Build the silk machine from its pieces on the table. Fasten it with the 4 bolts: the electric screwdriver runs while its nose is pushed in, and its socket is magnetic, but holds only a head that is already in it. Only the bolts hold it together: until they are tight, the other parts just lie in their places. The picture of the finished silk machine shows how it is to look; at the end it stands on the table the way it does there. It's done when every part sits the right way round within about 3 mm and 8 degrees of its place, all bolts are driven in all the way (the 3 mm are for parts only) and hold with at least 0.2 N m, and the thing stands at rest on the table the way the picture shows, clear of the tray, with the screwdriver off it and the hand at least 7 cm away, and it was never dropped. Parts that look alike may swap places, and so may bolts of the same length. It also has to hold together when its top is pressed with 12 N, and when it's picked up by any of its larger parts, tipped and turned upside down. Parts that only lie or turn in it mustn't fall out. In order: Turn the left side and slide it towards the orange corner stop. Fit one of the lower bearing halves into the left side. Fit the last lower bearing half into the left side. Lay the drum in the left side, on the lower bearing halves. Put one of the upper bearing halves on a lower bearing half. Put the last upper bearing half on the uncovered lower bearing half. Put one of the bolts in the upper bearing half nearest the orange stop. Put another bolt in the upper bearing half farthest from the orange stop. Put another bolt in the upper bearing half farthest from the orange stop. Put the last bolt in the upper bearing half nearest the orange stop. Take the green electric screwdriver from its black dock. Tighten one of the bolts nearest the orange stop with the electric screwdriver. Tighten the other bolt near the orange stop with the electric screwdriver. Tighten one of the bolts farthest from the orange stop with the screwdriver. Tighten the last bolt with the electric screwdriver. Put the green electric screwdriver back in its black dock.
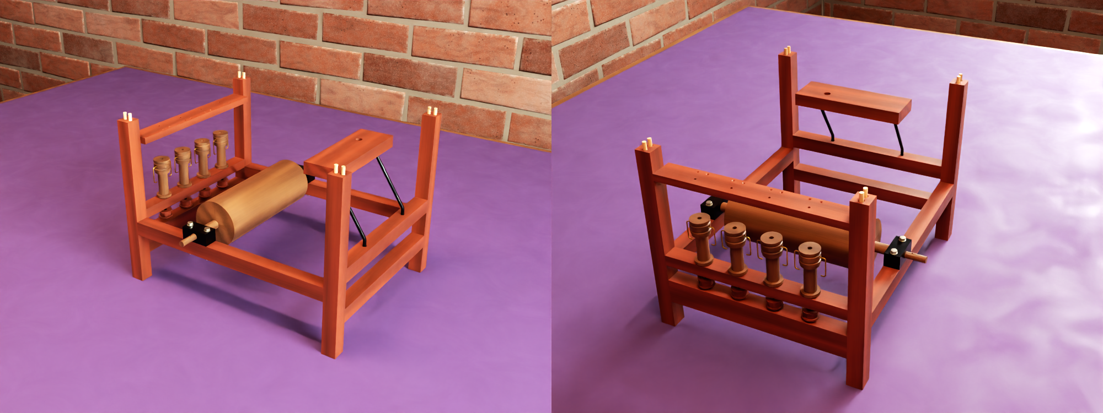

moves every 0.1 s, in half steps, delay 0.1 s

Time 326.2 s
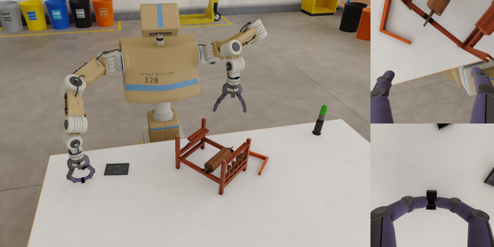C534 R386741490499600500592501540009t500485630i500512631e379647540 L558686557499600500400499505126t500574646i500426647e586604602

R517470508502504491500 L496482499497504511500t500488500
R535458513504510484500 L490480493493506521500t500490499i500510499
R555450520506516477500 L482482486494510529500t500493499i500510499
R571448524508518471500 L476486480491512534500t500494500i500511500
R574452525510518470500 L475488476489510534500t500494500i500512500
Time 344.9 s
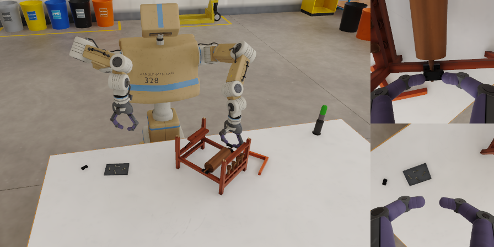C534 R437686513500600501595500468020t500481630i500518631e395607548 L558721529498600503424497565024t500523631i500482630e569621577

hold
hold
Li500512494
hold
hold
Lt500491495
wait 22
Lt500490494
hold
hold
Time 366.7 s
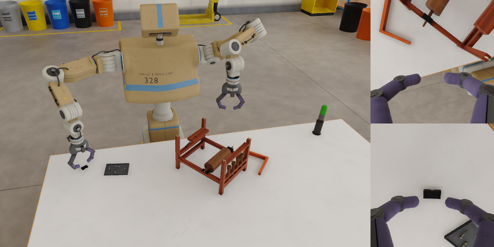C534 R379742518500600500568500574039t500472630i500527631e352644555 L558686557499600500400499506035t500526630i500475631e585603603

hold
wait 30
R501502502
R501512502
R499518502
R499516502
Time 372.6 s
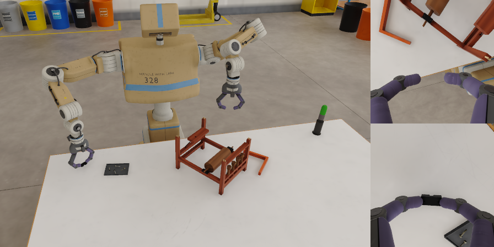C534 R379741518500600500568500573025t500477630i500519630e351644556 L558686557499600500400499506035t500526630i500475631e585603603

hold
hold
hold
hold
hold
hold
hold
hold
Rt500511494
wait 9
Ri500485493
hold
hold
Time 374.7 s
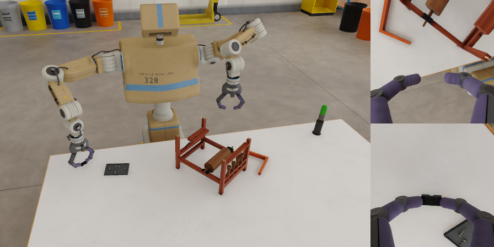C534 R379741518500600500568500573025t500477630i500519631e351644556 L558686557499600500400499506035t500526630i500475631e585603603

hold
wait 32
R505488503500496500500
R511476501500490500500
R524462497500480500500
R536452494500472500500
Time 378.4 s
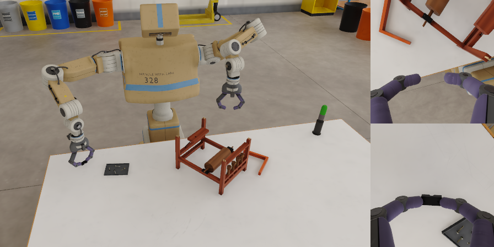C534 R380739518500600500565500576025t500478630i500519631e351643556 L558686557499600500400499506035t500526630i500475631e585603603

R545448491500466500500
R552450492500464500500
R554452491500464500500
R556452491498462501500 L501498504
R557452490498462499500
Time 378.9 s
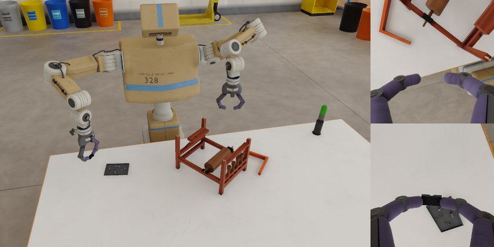C534 R392726515500600499539500592025t500478630i500519631e358636552 L558686557499600500400499506035t500526630i500475631e585603603

R555456489499464498500
R557454488500462500500
R559454489500464500500e553464481
R559454489499464498500e556454484
R561456487498462499500i500485493
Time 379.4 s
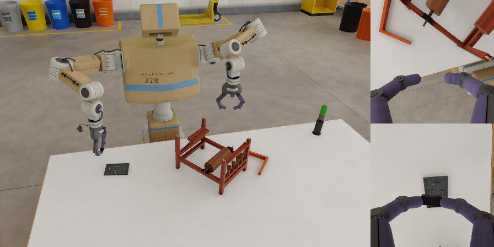C534 R408714512501600499504501600025t500478630i500519631e369628547 L558686557499600500400499506035t500526630i500475631e585603603

R559458488498462499500
R559458488498462501500
R558456486498464501500
R558460486498464499500
R557464488498464499500
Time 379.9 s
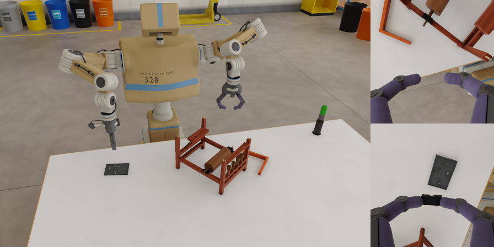C534 R424703507502600498469503595025t500478630i500519631e383619544 L558686557499600500400499506035t500526630i500475631e585603603

R559466488498464499500
R547484491498472501500
R530506496498482501500
R512514499500492500500
Rt500510494
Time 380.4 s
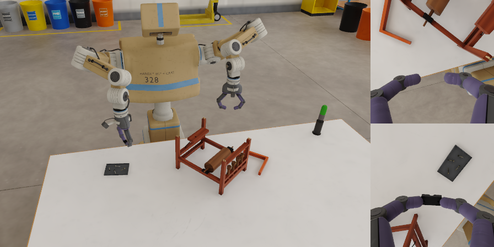C534 R438698504502600497444504583025t500478630i500519631e397616543 L558686557499600500400499506035t500526630i500475631e585603603

R499500502499500498500
hold
hold
hold
hold
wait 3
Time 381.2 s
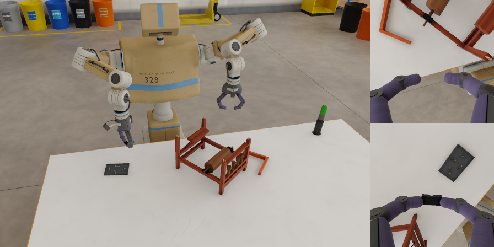C534 R438699504503600497443504582025t500478630i500519631e397617542 L558686557499600500400499506035t500526630i500475631e585603603

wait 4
B503506505
B509517514
B516529523
B521540531
B524548538
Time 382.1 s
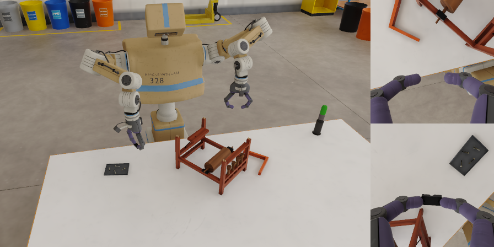C534 R454699500504600497439504579025t500478630i500519631e408617538 L571686558500600500400500501035t500526630i500475631e594603605

B526553541
B527555542
B526552541
L497496503 B524547538
B521540532
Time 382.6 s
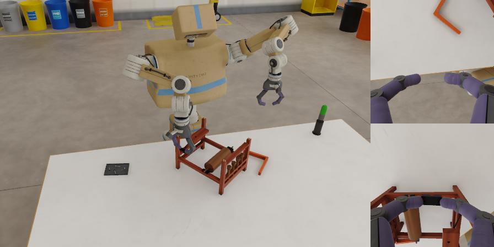C534 R505699493504600498428504569025t500478630i500519631e452617523 L612686568499600500401499486035t500526630i500475631e626603618

B516530523
B509518514
hold
hold
hold
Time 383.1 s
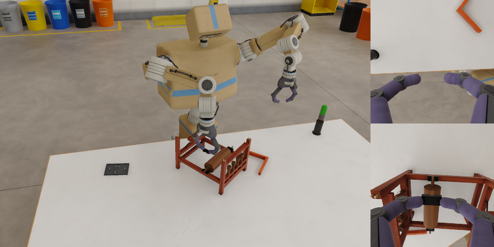C534 R525699492504600498423504564025t500478630i500519631e474616518 L627686574499600500402499480035t500526630i500475631e641602626

hold
hold
hold
hold
hold
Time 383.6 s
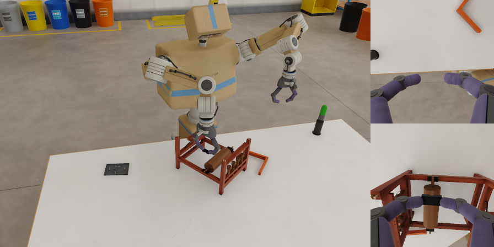C534 R525699492504600498424504564025t500478630i500519631e475617518 L627686574499600500402499480035t500526630i500475631e642603626

hold
hold
hold
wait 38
R498510501
R498524499
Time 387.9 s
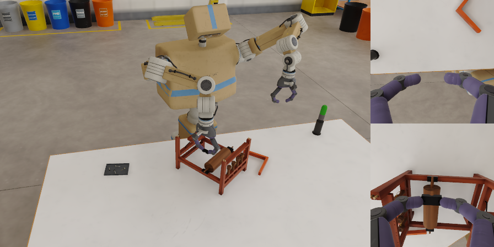C534 R525700492504600498424504564025t500478630i500519631e475617518 L627686574499600500402499480035t500526630i500475631e641603625

R498542499
R498556499
R498564499
R498564501498500501500
R499552502
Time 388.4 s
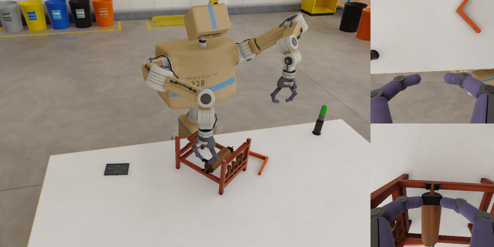C534 R525714491503600498424504564025t500478630i500520631e476624515 L627686574499600500402499480035t500526630i500475631e641603625

R499536502
R499518502
hold
hold
hold
hold
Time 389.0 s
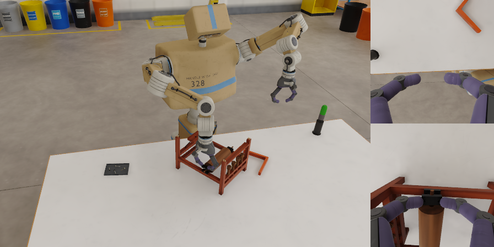C534 R525721491503600497424504564025t500478630i500520631e477630514 L627686574499600500402499480035t500526630i500475631e641603626

R498498501t500509495
hold
hold
hold
hold
hold
hold
hold
hold
hold
hold
hold
hold
hold
Ri500485492
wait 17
R499504502502502501500
R499516504504504505500
R499520504504502505500
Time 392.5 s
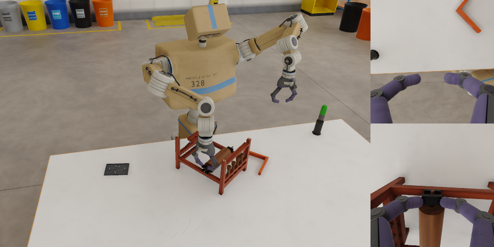C534 R525722491503600498424503565025t500478630i500520631e478630514 L627686574499600500402499480035t500526630i500475631e641603625

R501514502
R499508502
hold
hold
R499496504
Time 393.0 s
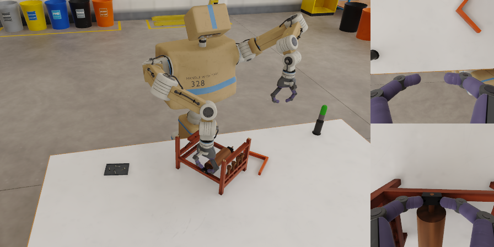C534 R525726491500600500424501565025t500478630i500520631e480633514 L627686574499600500402499480035t500526630i500475631e641603626

hold
Ri500484491
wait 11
Rt500509496
hold
hold
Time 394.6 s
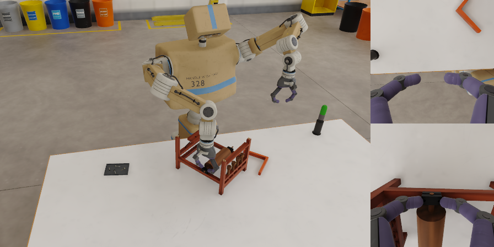C534 R525726491501600500424501565025t500478630i500520631e480633514 L627686574499600500402499480035t500526630i500475631e641603626

hold
Ri500485492
hold
R498498501501502502500
hold
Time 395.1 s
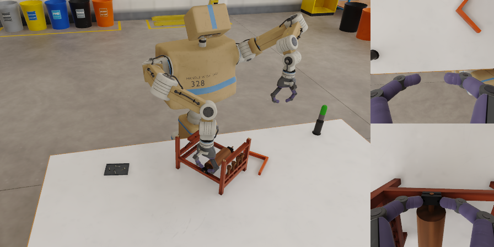C534 R525726491500600500425500566025t500478630i500519631e480633514 L627686574499600500402499480035t500526630i500475631e641603625

R497498503500500500500
R497498503
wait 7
Rt500510495
hold
hold
Rt500505498i500492497
Rt500499500i500499500
Rt500498500i500502500
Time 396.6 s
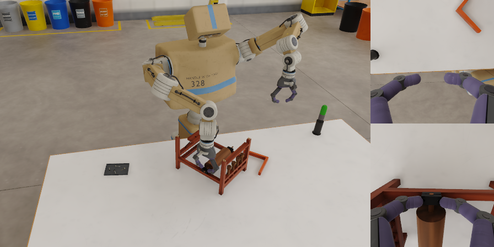C534 R525726491500600500425500566025t500477630i500519631e481633514 L627686574499600500402499480035t500526630i500475631e641603625

Rt500495500i500505500
Ri500506500
Rt500498500i500505500
hold
hold
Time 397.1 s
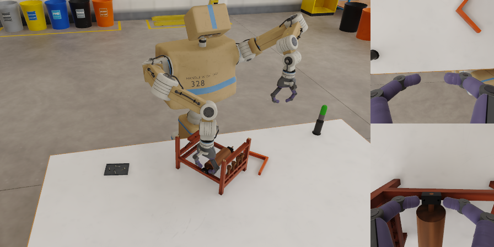C534 R525726491500600500425500566035t500473630i500525631e481633514 L627686574499600500402499480035t500526630i500475631e641603625

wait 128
R499494502 Lt500499500i500501500
R499478502 L497492503500494500500t500497499i500504498
R499456502 L496488501500486500500t500494497i500509496
R497430503 L496486499500476500500t500490496i500516493
R497412503 L495486497500468500500t500490496i500515493
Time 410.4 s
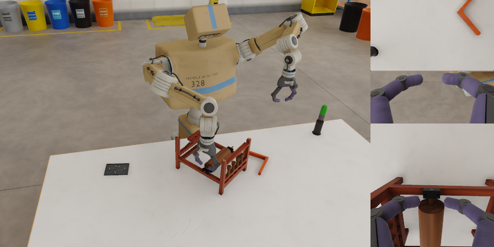C534 R525719491500600500425500566035t500473630i500525631e480630515 L627684574499600500404499473025t500522628i500480628e641602626

R497404503 L493486496500464500500t500490496i500515493
R495398504e505440526 L492488492500462500500t500493498i500509497
R497396505e514432534 L490490493500464500500t500495500i500504501
R501400504 L490492493500464500500t500498502i500500504
R501412504e524446539 L490492493500462500500t500505505i500490508e487494485
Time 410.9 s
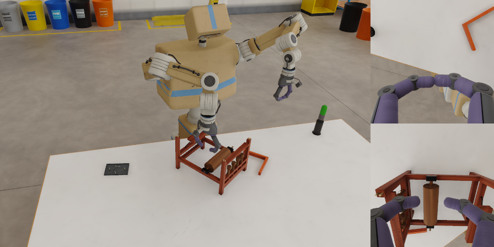C534 R525692492500600500425501566035t500473630i500525631e479614521 L625682572499600500418499442000t500510625i500496623e640602624

R501434504 L489494491500464500500t500505504e482486488
R499476502 L487492491499464498500t500504503
R498520501 L487494491499462498500
R496526501 L488494489500462500500
L489494491500464500500
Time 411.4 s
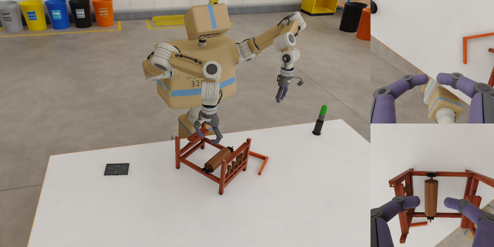C534 R526685492500600500425500566035t500473630i500525631e482606526 L622681569500600500444500417012t500515630i500486630e637600621

L488494495500464500500
L488494493500464500500
R499498502 L489496491500464500500
L489496491500462500500e487494489
L489496491500462500500e481488491
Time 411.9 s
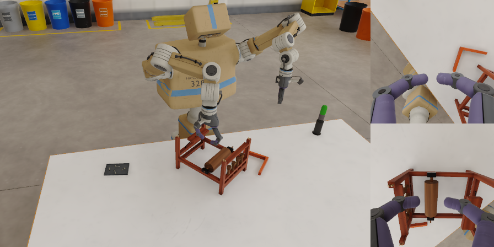C534 R526686492500600500425500566035t500473630i500525631e481607525 L619680566499600500476500403012t500515630i500486630e636600618

L489494491500464500500
L487494491498464501500
L488496493498464501500
L490498493500464500500
L489496491500462500500
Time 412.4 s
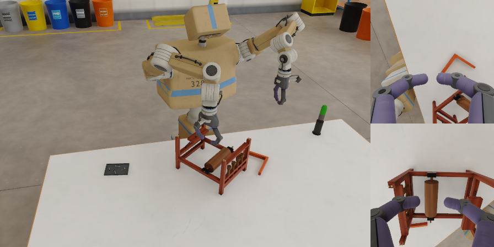C534 R526686492500600500425500566035t500473630i500525631e481607525 L617679563499600499511499401012t500515630i500486630e633599616

L487496491500462500500e485498485
L488496493500464500500e480490489
L490496493500464500500
L489496491500464500500
L489496491500462500500
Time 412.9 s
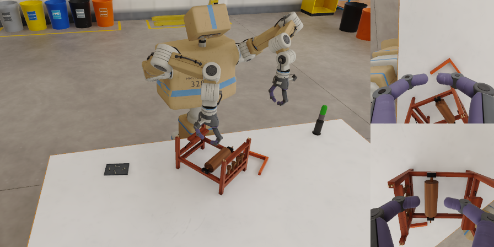C534 R526686492500600500425500566035t500473630i500525631e481607525 L614679560500600500544500410012t500515630i500486630e630598613

L490496493500462500500
L490498493500462500500
L489498491500462500500e489502484
L489498491500462500500e482492488
L490496493500464500500
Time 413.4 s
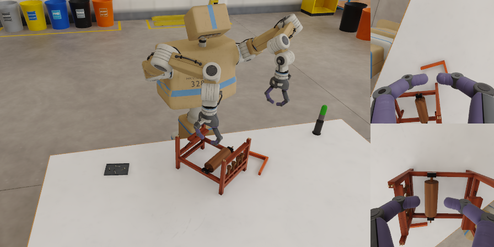C534 R526686492500600500425500566035t500473630i500525631e481607525 L611679557500600500573500432012t500515630i500486630e628599609

L488498493500464500500
L488500493500462500500
L489498491500462500500
L491498490500464500500e488502487
L490498493500464500500e483496490
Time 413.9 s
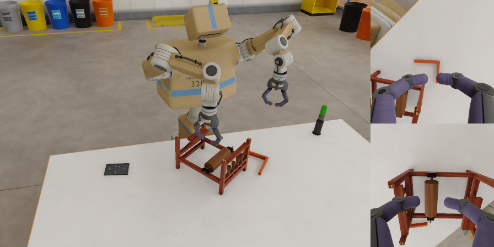C534 R526686492500600500425500566035t500473630i500525631e481607525 L609679554500600500592501462012t500515630i500486630e626600606

L488498493500462500500
L488498493500462500500
L490498493498464501500
L490500493498464499500e490504488
L490500493500462500500
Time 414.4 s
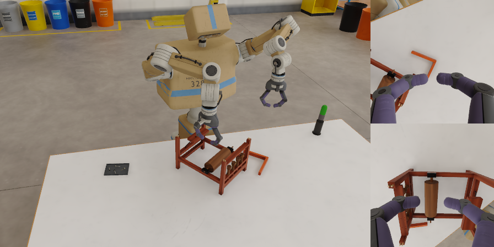C534 R526686492500600500425500566035t500473630i500525631e481607525 L606679551500600500600500496012t500515630i500486630e623600604

L489498491500464500500e482498486
L489498491500464500500
L490500493500462500500
L490500493500462500500
L490500493500464500500
